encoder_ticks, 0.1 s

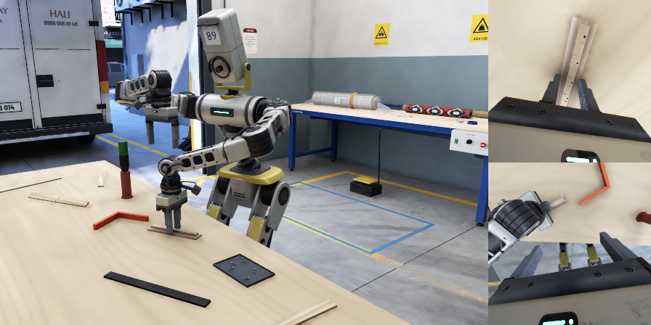R joints 104 16 -82 93 -76 101 -101, 404 -12 1044, 1 0 -100, 0 -100 0, 110. L joints 81 24 -102 86 83 -74 -12, 462 82 781, 0 0 -100, 97 23 0, 34. Torso joints 365. Base. Camera 1305 1023 1306, -77 -59 -24, -61 79 -1
3232,2233,1116,3110,1186,3198,902,110,2971,2316,888,3031,2987,1202,1909,34,365,0,0,2048

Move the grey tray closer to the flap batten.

3232,2233,1116,3110,1186,3198,902,110,2994,2324,904,3051,3004,1176,1914,59,365,0,0,2048
